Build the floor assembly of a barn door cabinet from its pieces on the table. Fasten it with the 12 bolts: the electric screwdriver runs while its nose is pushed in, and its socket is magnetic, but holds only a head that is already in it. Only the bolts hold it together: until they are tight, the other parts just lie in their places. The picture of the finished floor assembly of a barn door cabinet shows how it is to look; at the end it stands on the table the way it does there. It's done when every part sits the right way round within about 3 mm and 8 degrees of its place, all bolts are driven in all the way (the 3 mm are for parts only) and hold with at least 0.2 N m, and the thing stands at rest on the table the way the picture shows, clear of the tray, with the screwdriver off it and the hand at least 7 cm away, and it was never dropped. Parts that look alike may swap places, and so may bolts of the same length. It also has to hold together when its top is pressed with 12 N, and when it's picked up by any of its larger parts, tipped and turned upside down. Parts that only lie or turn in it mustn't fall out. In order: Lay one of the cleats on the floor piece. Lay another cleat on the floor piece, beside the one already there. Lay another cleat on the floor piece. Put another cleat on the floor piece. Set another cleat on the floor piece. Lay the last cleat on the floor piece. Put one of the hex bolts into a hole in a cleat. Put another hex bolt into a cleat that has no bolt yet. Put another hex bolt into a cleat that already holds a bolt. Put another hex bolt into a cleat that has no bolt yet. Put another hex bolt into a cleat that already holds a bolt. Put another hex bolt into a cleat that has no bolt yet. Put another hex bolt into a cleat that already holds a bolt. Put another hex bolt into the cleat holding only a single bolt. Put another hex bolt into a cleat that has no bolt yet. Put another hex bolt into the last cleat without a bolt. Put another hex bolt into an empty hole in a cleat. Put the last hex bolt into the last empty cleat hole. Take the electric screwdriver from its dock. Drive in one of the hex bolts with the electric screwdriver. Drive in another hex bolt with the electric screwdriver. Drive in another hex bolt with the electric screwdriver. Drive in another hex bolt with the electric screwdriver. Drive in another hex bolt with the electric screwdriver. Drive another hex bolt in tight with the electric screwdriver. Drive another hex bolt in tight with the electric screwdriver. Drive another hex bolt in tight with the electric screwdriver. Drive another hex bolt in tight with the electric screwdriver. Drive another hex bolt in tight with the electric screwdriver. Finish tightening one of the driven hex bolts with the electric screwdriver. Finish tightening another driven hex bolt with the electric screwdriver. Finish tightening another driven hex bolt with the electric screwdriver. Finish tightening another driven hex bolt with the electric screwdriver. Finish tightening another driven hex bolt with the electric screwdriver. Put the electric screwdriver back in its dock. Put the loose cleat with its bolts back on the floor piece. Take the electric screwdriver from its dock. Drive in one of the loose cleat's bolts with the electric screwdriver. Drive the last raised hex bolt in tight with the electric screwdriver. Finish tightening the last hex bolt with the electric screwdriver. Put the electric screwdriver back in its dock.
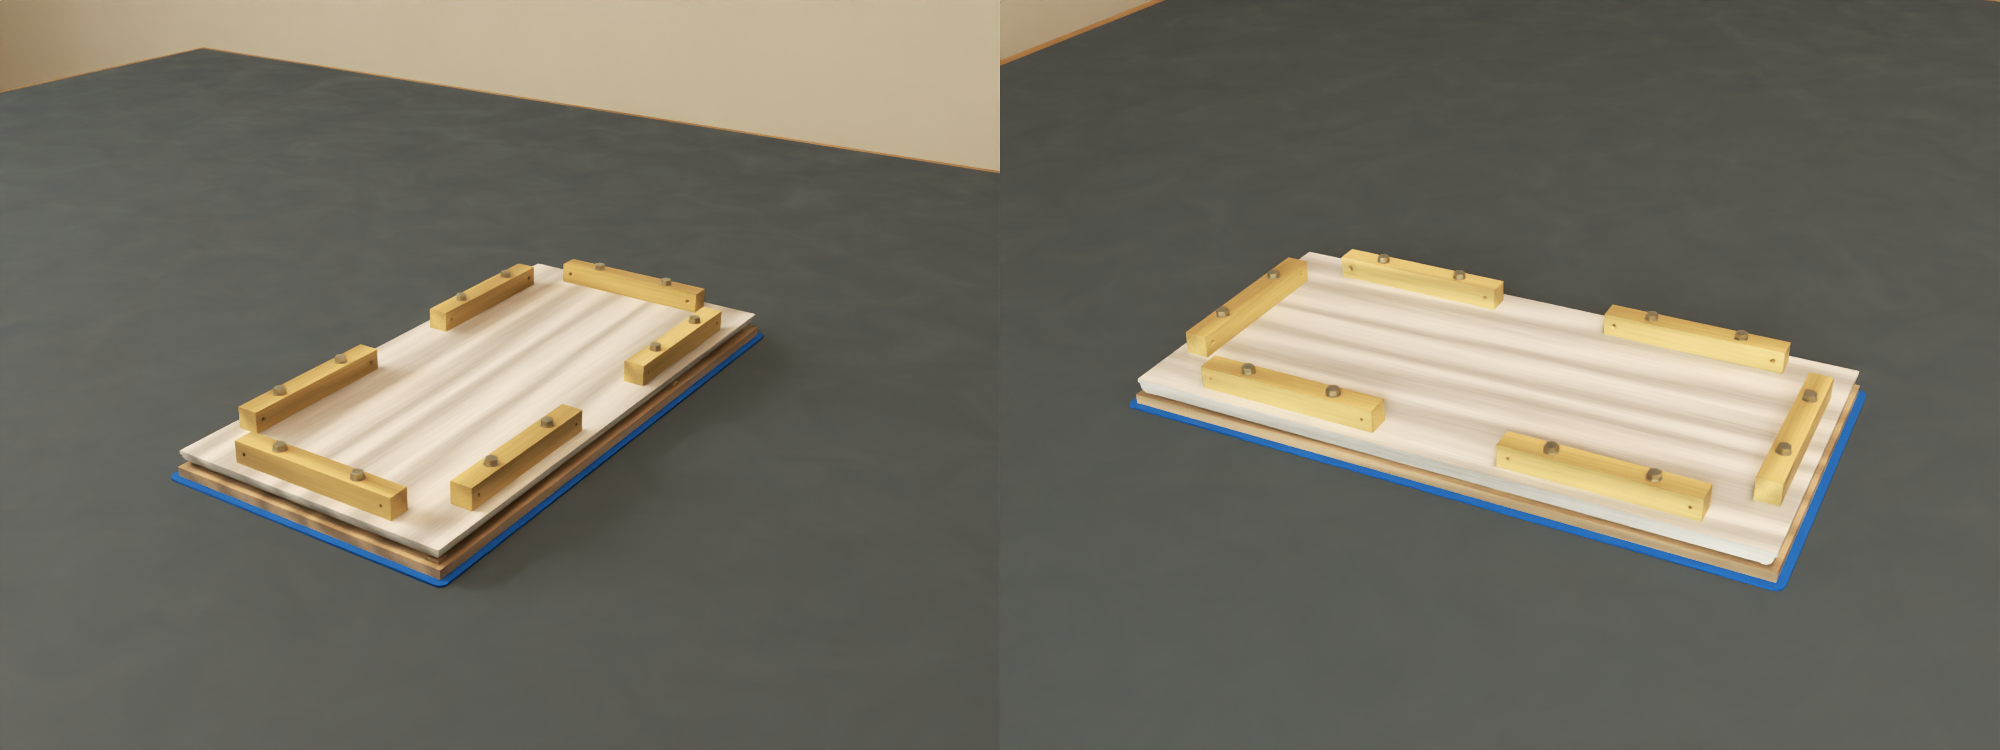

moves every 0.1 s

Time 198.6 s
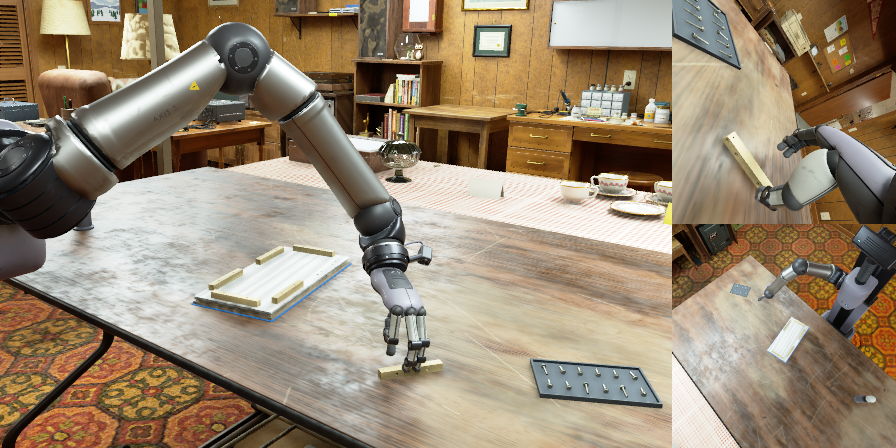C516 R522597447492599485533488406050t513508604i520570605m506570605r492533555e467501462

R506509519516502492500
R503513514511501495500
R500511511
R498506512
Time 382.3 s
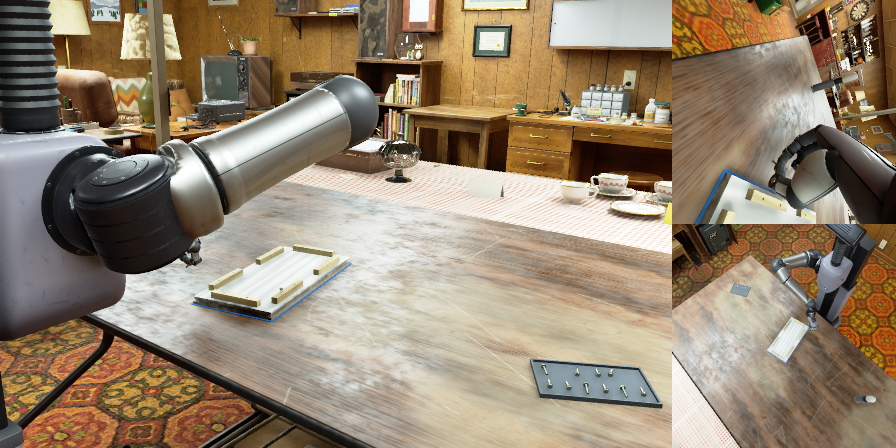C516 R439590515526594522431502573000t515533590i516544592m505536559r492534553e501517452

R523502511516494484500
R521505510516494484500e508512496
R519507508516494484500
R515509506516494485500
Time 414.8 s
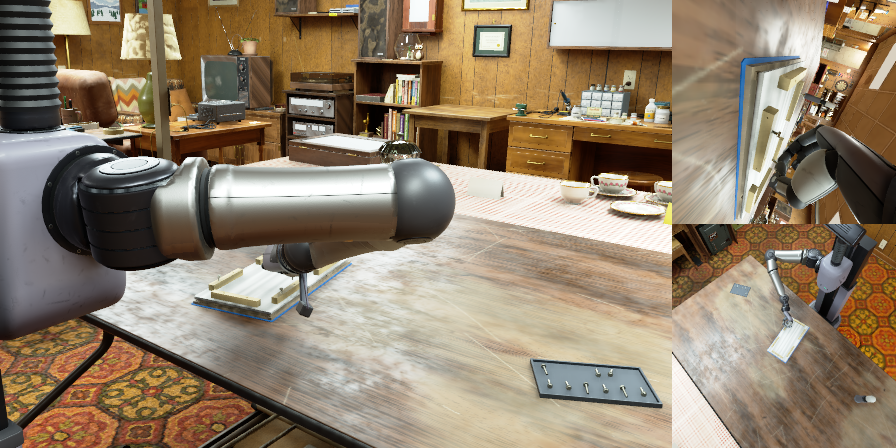C516 R482595517535551579410496542000t515534590i516545592m505536559r492534553e519536416

R501503497517502495500
hold
R500501499
R499500500502500499500
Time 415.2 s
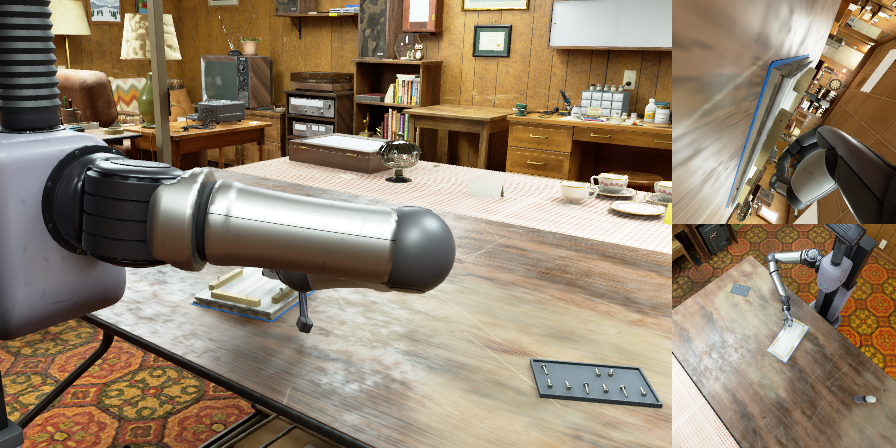C516 R483595517538540583410495543000t515534590i516544592m505536559r492534553e519548410

hold
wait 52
R499500500
R499501501
R500502501
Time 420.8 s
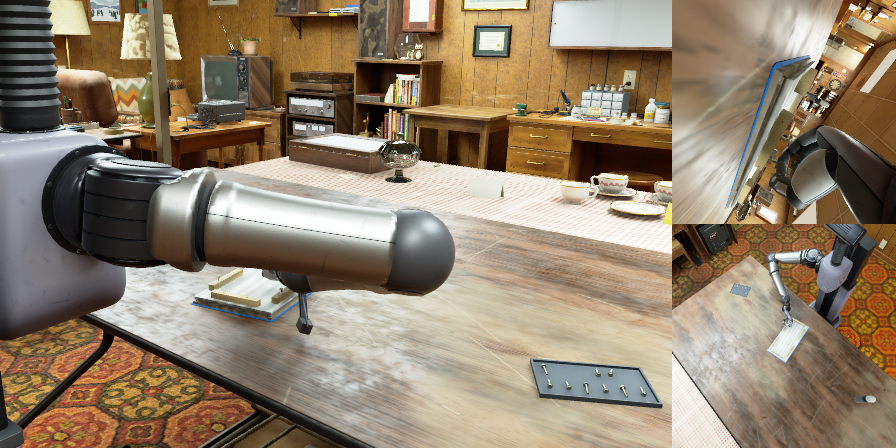C516 R483595517538540584410495543000t515534590i516544592m505536559r492534553e519548410

R500502501
R499503500
R499503500
R499504500
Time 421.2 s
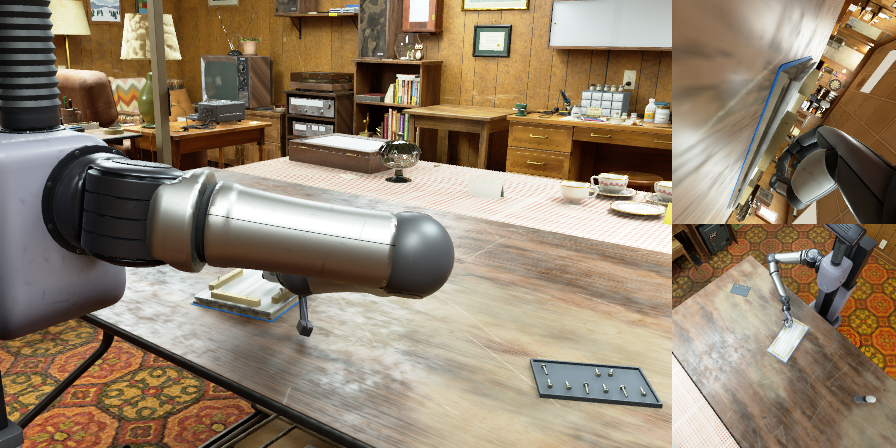C516 R483596517538540584410495543000t515534590i516544592m505536559r492534553e519549410

R499503500
R499503500i500498499
hold
hold
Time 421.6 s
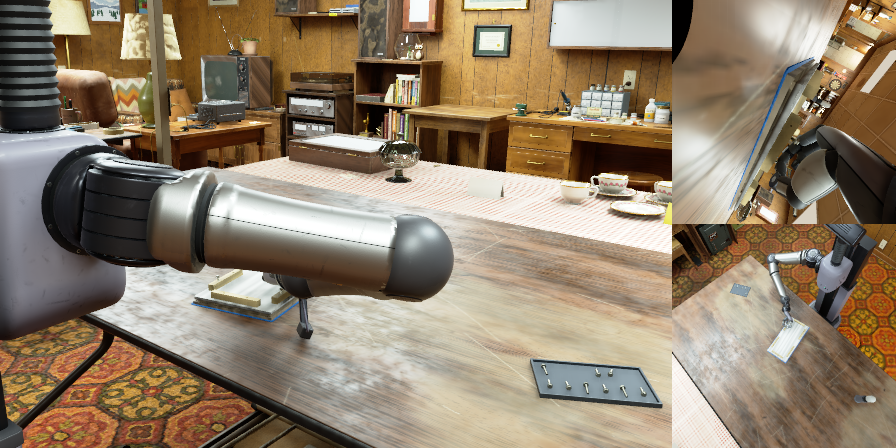C516 R483597517538540584410495543000t515534590i516543592m506536559r492534553e518550410

hold
hold
hold
hold
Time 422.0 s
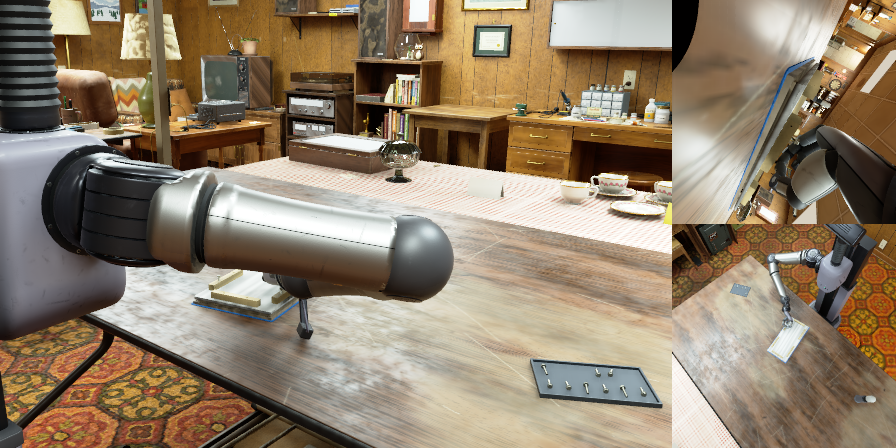C516 R483597517538540584410495543000t514534590i516543591m505536559r492534553e518550410

hold
hold
hold
hold
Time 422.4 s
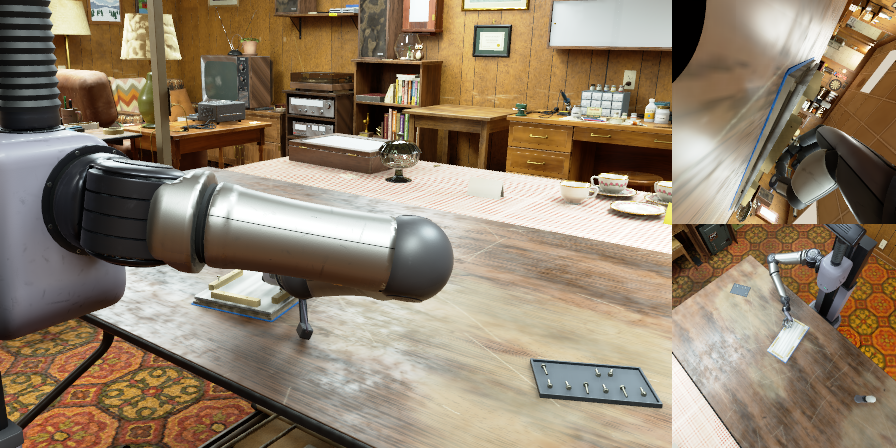C516 R483597517538540584410495543000t514534590i516543591m505536559r492534553e518550410

Rt500499500i500502500m500500501r500500501
Rt500496500i499505500m500500503r500500502
Rt500494500i499507500r500500503
hold
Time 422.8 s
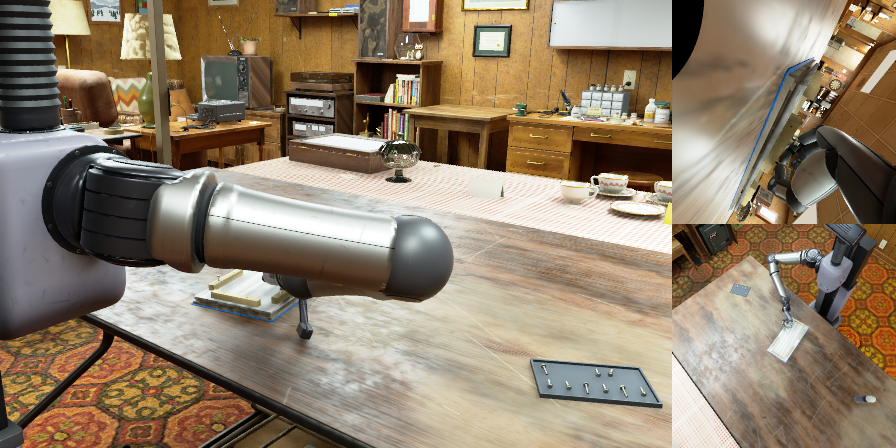C516 R483597517538540584410495543000t514530590i515549591m505536562r492534555e518550410

hold
hold
hold
hold
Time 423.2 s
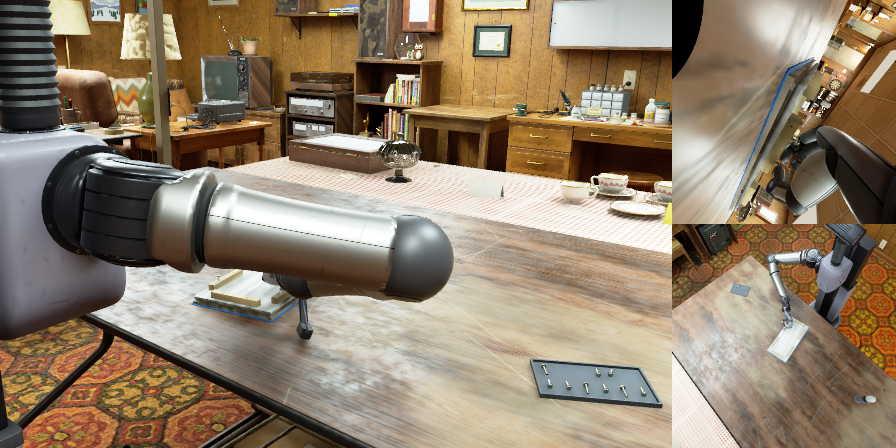C516 R483597517538540584410495543002t514529590i515550591m505536562r492534556e518550410

hold
hold
hold
hold
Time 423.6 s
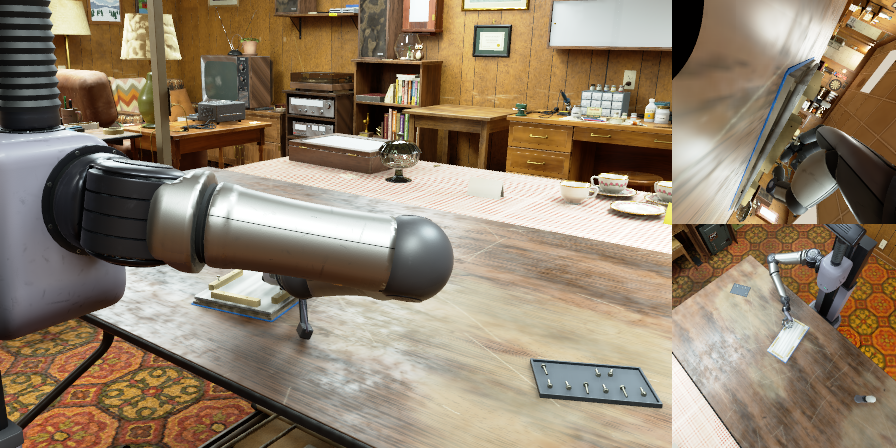C516 R483597517538540584410495543002t514528590i515550591m505536562r492534556e518550410

R499499500
R498496499498500501500
R498493497496500503500
R497487496492500505500
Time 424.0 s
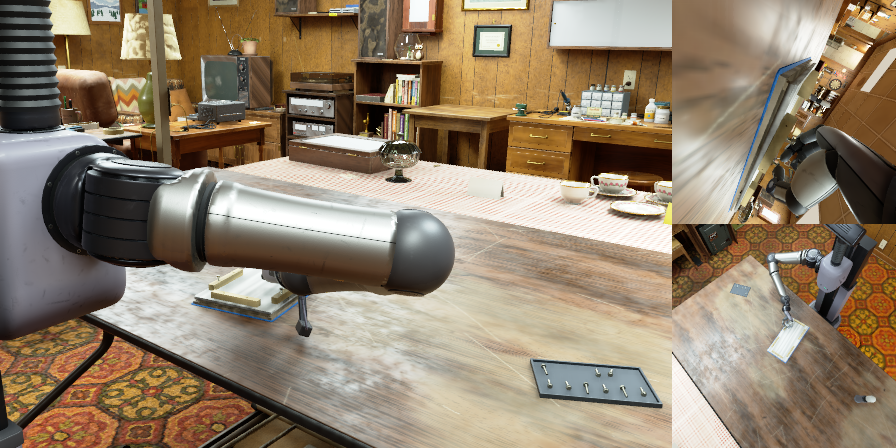C516 R483597516537542583410494543002t514528590i515550591m505536562r492534556e519548410

R496482495488500508500
R496480496484500509500
R497481497481502510500
R499485499479504509500
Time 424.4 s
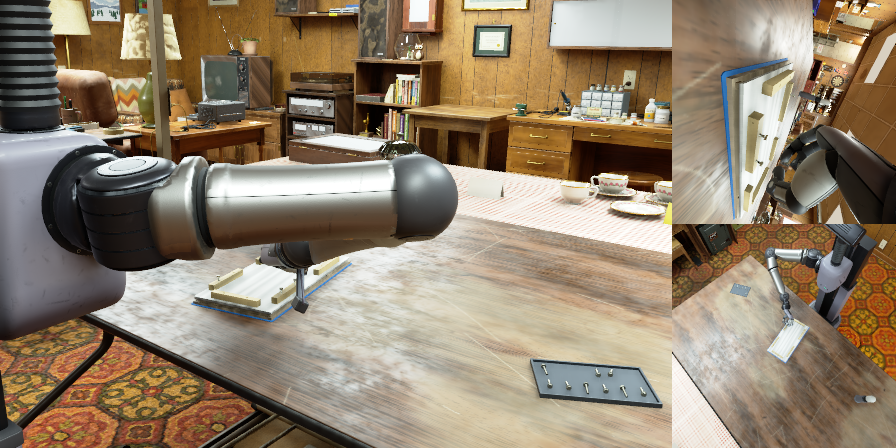C516 R481591515532559574411492545002t514528590i515550591m505536562r492534556e519535413

R500490500478506508500
R500494501477506507500
R501497501479507505500
R501498502482506504500
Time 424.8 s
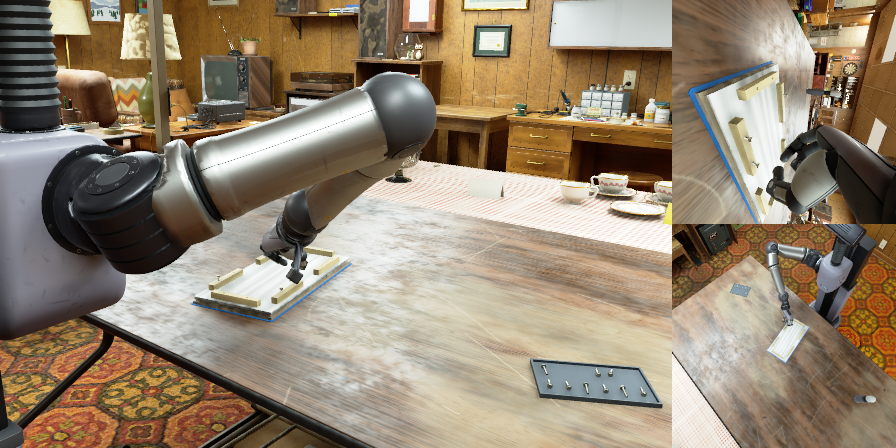C516 R481590514531577557414497551002t514528590i515550591m505536562r492534556e514515423

R501498501487504502500
hold
hold
hold
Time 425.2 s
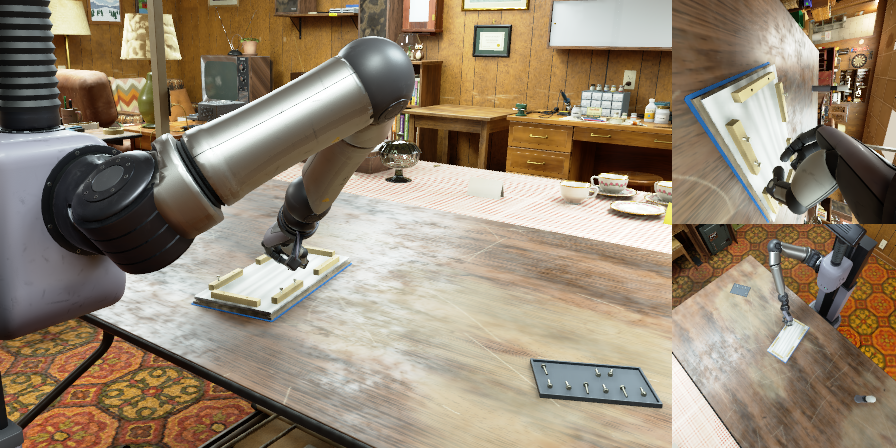C516 R482590514531582549416500554002t514528590i515550591m505536562r492534556e509506428

hold
hold
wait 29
R500499500499502501500t500502500i500499500
R502497499498504502500t501506498i501496498m500500499r500500498
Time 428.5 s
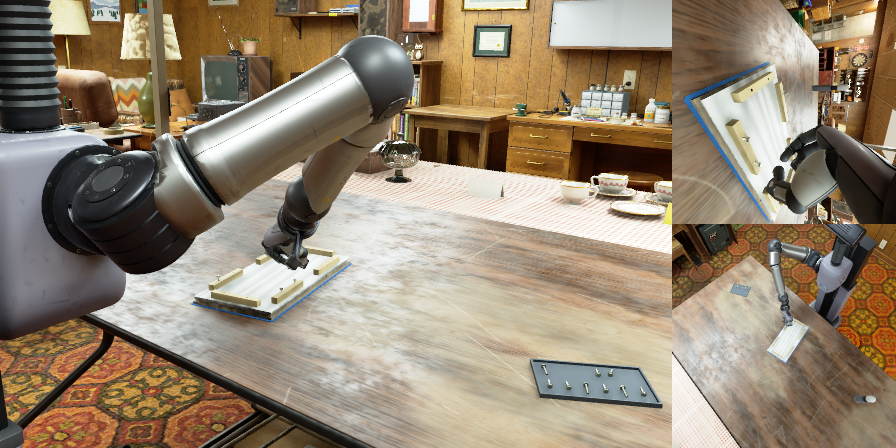C516 R482590514531582548416500554001t515529590i515550591m505536562r492534556e508506428

R507495495495507503500t501509496i501492496m500500497
R514493489493511505500t501509496i502492496r500500497
R523493482491515508500t499497502i499502502m500500502r500500501
R531494475490518509500t499495503i499504503
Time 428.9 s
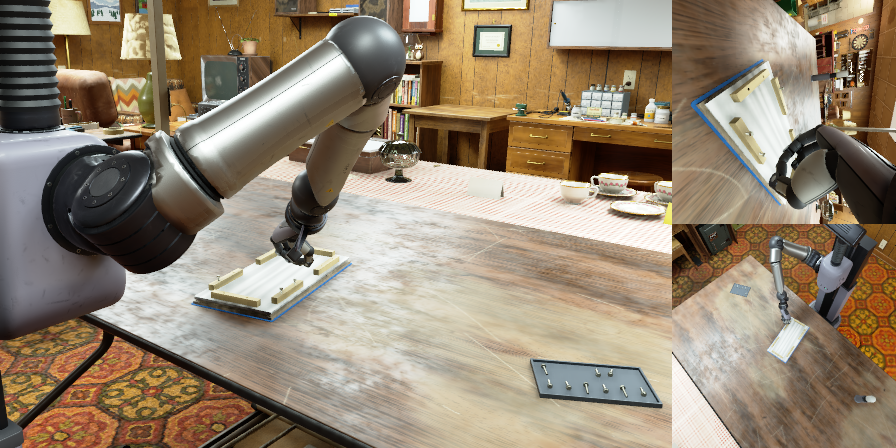C516 R486588510531587538423499564000t515534589i516546590m505536561r492534554e506501427

R540496469491520510500
R546498464491521510500
R551501460492522510500t500499500
R552502457493522510500
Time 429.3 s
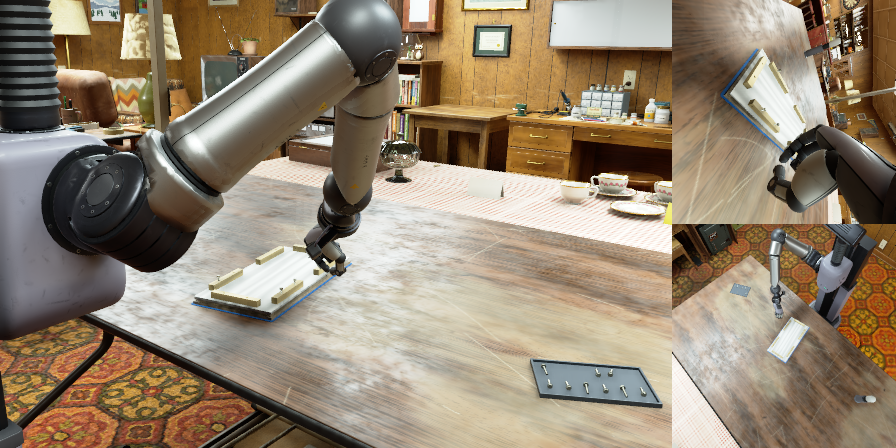C516 R501588498528593524439498580000t514530590i515548592m505536563r492534555e504495419

R553503456494523509500
R553504457495523509500e497495474
R552504458496524509500
R550505460497524509500
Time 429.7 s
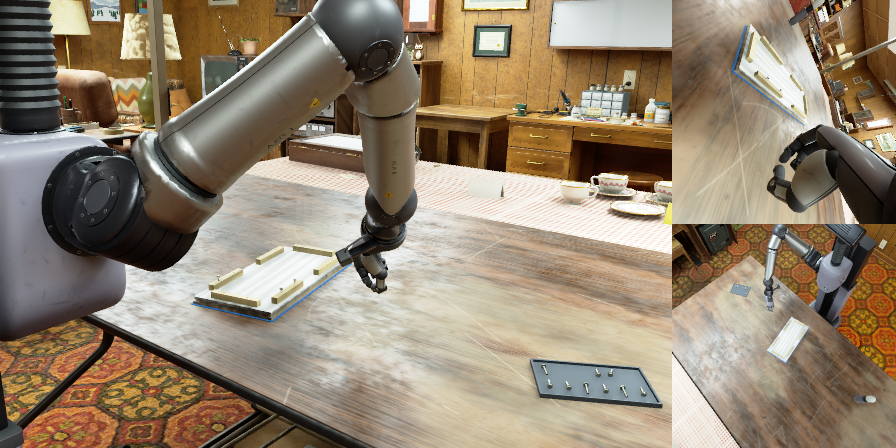C516 R515590486523596514458497591000t514530590i515548592m505536563r492534555e503494410

R548505461498524508500
R547505463498524507500e500500486
R545505464498524507500
R544504465499524507500
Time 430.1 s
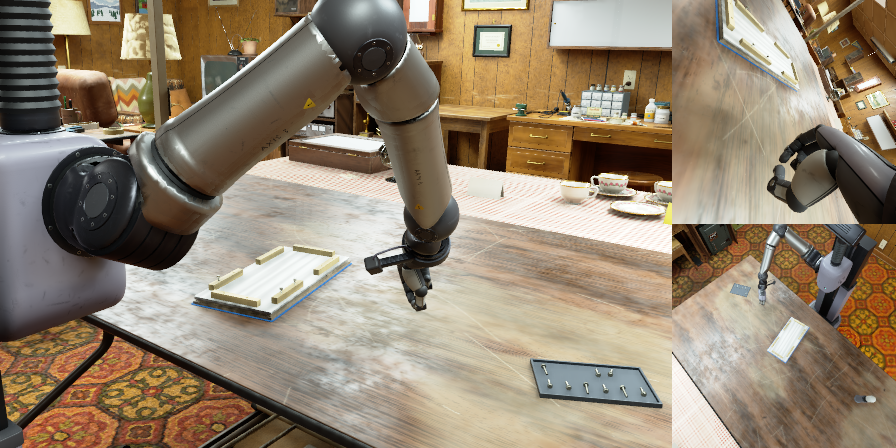C516 R531592472516599506487496599000t514530590i515548592m505536563r492534555e503494405

R542504466500525507500
R541504468500525507500
R538504469501525506500
R536504471501524506500
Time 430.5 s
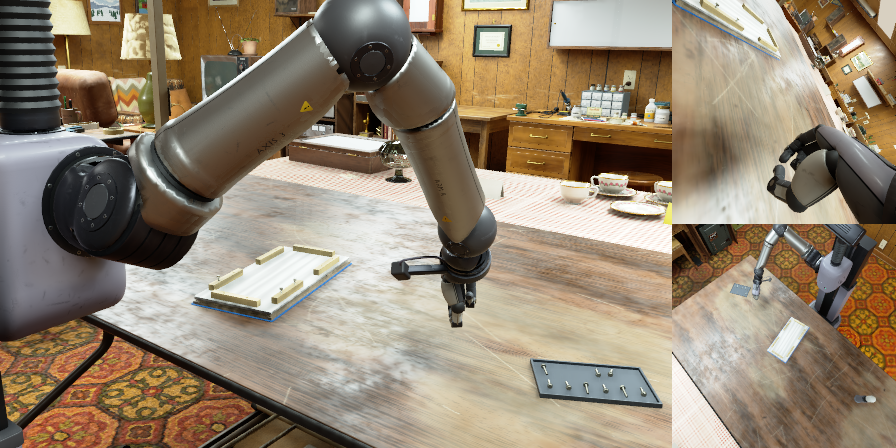C516 R544593462509600503514496599000t514530590i515548592m505536563r492534555e504496402

R534504472502525506500
R533505472502525506500
R531505473502525505500e504506495
R530505475502525505500
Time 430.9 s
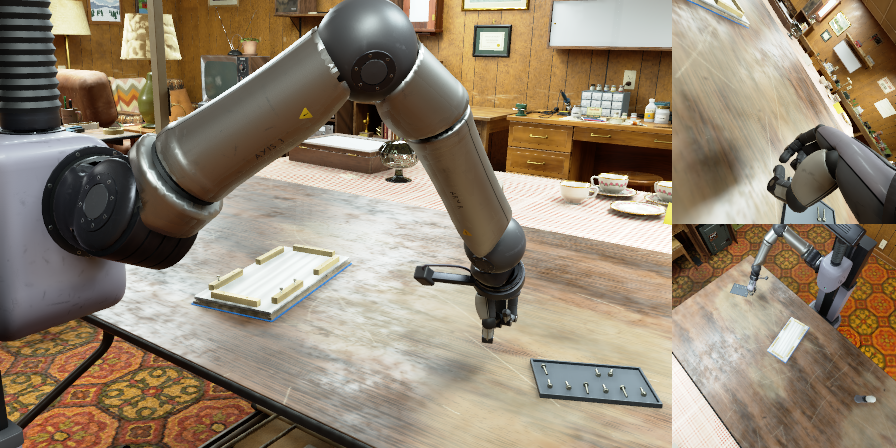C516 R554595453504600504540495592000t514530590i515548592m505536563r492534555e505498399

R527504477502524504500
R526504478503525504500
R523504480503525504500
R522504481504525504500
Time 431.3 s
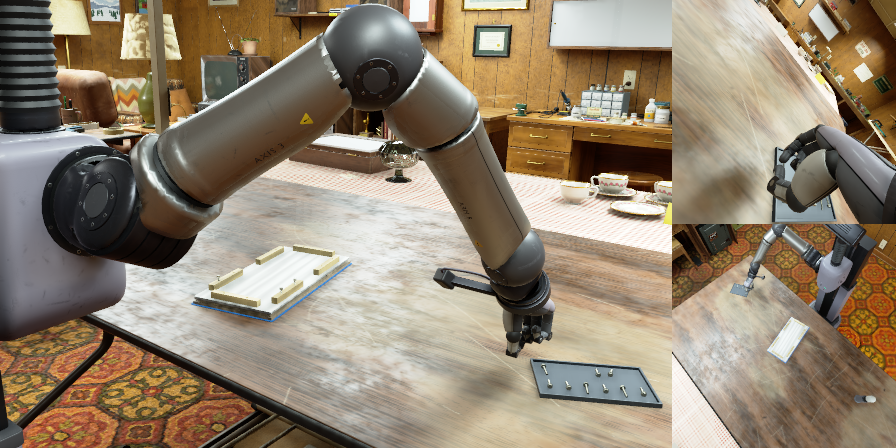C516 R562596446500600506563495578000t514530590i515548592m505536563r492534555e506499397

R519505482504525503500
R519504483504525503500
R518504485504525502500
R516504486504525502500
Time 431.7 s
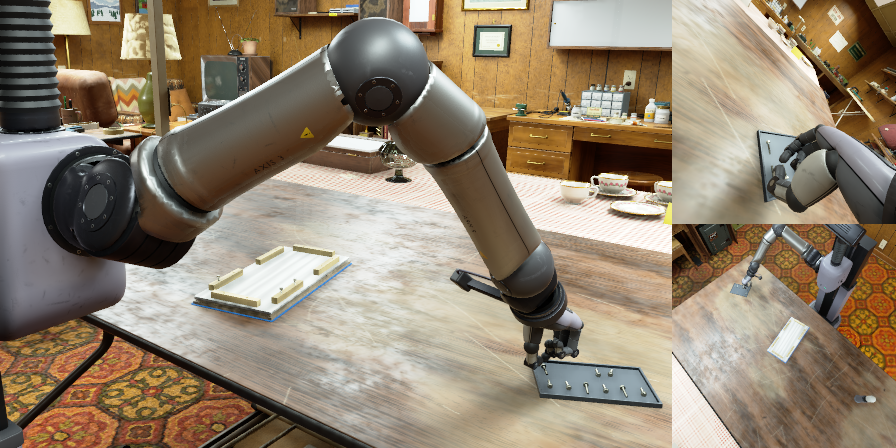C516 R568598441499599511581494558000t514530590i515548592m505536563r492534555e507502394

R514504488504525502500
R512504489505525502500
R510503491505525502500
R509503492505525501500
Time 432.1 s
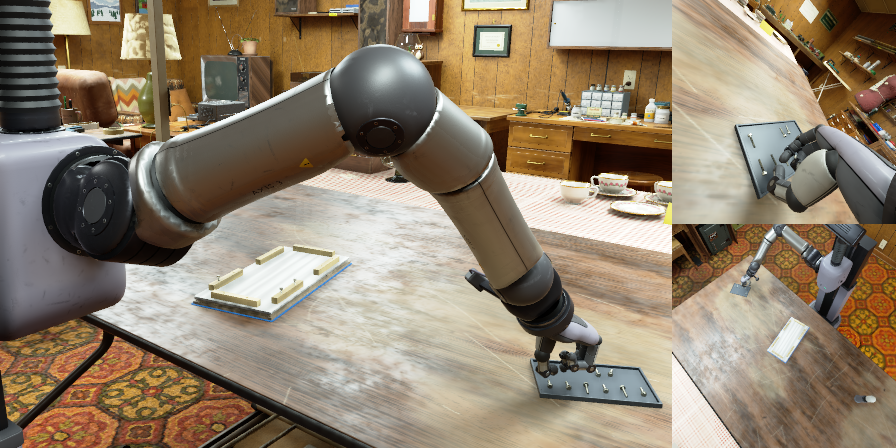C516 R572599438500599516594494533000t514530590i515548592m505536563r492534555e508508386

R508503493505525501500e502521481
R506503494505525500500e502517488
R505503495505524500500
R504502496504524499500e503507500
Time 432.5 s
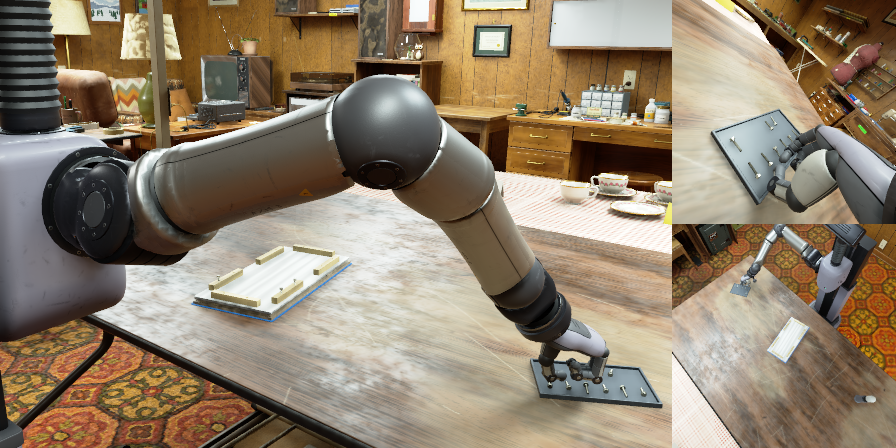C516 R574601436505598521600494507000t514530590i515548592m505536563r492534555e508513381

R503502497504521499500e503503504
R502501497503517499500
R501501499502511500500
R500500499501506500500
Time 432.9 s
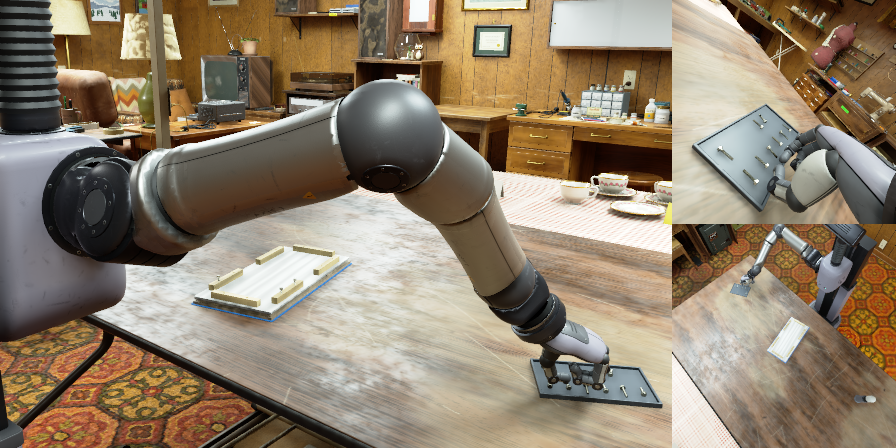C516 R576601436509597523599493489000t514530590i515548592m505536563r492534555e509514382

hold
hold
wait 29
R500499501
R500500503500501500500
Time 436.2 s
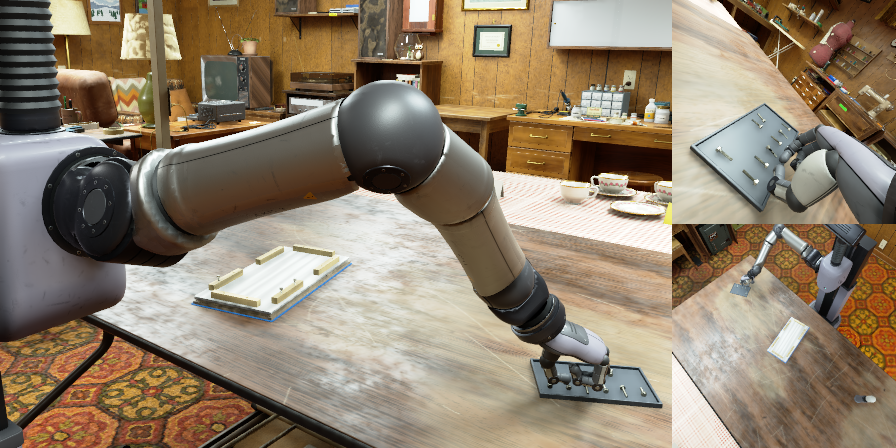C516 R576601435509597523599493488000t514530590i515548592m505536563r492534555e509514382

R500502506500502500500
R499505510500504500500
R499508513500505500500
R499509512500505500500
